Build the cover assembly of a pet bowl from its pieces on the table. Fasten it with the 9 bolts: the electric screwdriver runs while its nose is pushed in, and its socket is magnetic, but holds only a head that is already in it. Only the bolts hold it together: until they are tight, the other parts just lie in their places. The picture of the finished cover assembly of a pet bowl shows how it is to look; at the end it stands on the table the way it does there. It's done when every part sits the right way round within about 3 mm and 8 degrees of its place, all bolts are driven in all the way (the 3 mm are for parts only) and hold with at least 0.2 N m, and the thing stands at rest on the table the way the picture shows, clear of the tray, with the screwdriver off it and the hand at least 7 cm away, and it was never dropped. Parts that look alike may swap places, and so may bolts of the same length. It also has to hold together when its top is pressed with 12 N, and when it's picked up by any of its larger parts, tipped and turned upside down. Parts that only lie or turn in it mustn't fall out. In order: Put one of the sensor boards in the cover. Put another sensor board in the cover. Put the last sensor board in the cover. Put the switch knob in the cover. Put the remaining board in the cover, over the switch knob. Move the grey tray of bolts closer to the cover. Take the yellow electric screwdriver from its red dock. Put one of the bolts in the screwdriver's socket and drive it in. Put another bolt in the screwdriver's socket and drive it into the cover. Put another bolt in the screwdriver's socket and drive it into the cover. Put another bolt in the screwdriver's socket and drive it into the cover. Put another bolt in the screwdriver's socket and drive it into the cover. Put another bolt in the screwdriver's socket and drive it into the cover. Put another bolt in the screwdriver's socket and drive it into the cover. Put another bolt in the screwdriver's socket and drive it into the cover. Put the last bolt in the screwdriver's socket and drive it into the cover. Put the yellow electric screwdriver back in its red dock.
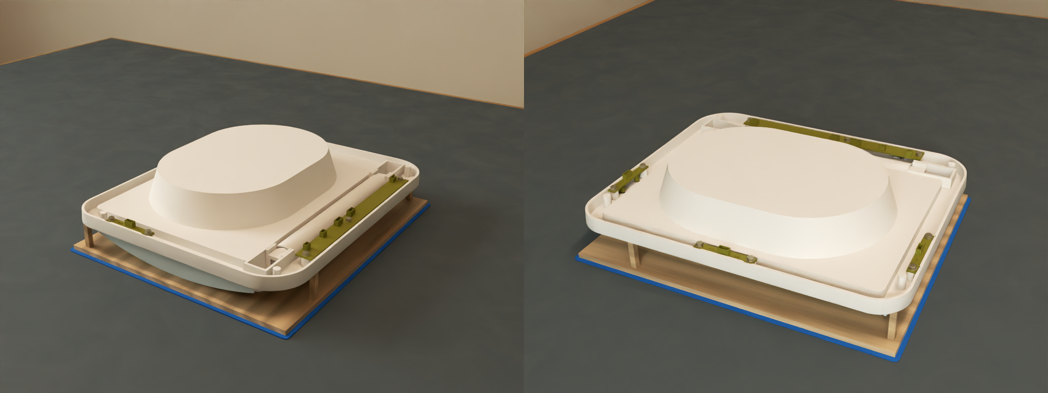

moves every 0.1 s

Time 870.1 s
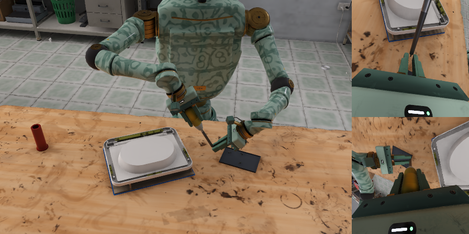C537 R522684490550586494414549485033e431636527 L540715488428569508512501599011e615681546

hold
hold
R500497501
hold
hold
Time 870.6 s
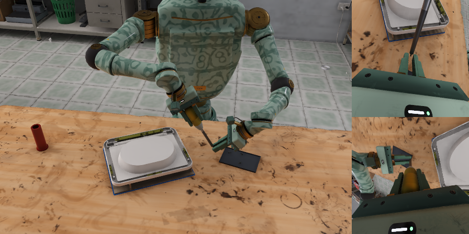C537 R522684490550586494414549485033e431636527 L540715488428569508512500599011e615681546

R499498501
R498497501
R497495501
R496492501
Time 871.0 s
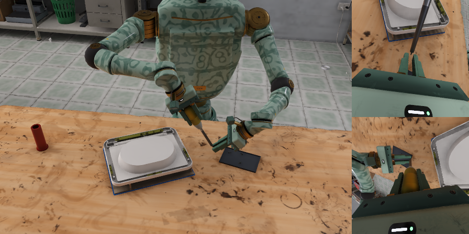C537 R521683490550586494414549485033e430636527 L540715488428569508512500599011e615681547

R496491501
R496491501
R496492501
R497493501
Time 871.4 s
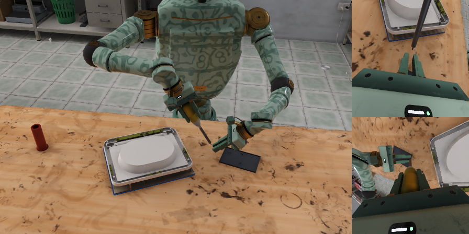C537 R520679490550586494414549485033e429634528 L540715488428569508512500599011e615681547

R498496502
hold
hold
hold
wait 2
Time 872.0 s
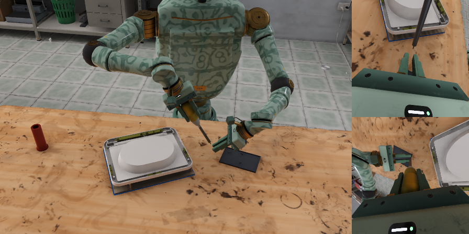C537 R519679490550586494414549485033e428634528 L540715488428569508512500599011e615681547

hold
hold
hold
R500498500
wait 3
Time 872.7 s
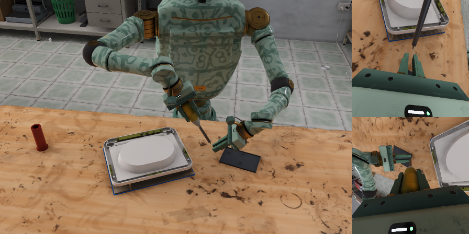C537 R519679490550586494414549485033e428634528 L540715488428569508512500599011e615681547

hold
hold
hold
hold
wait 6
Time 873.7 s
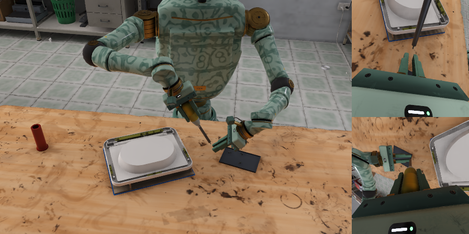C537 R519679490550586494414549485033e428634528 L540715488428569508512500599011e615681547

hold
hold
hold
hold
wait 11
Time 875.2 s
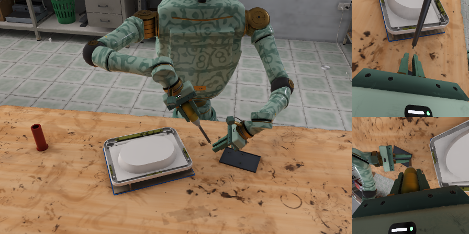C537 R519679490550586494414549485033e428634528 L540715488428569508512500599011e615681547

hold
hold
hold
hold
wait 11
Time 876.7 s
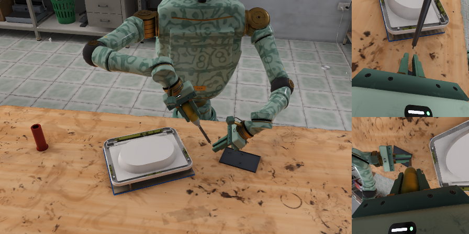C537 R519679490550586494414549485033e428634528 L540715488428569508512500599011e615681547

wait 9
L500499500
R498496501 L502497500
R494492500500500501500 L505495500
R484487496499500504500 L511493501500502496500
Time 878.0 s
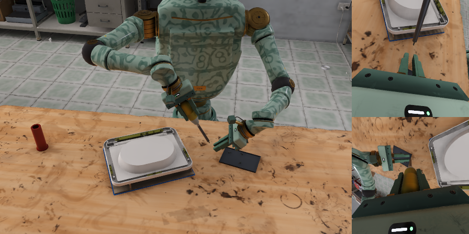C537 R517677490549587494413547485033e428633529 L541714488429569508512500599011e615681546

R475483491498501506500 L517493503499504491500
R467483485498501509500 L520496507498505484500
R462485479498501511500 L522501512497507478500
R460489474498501512500 L523506514496508475500
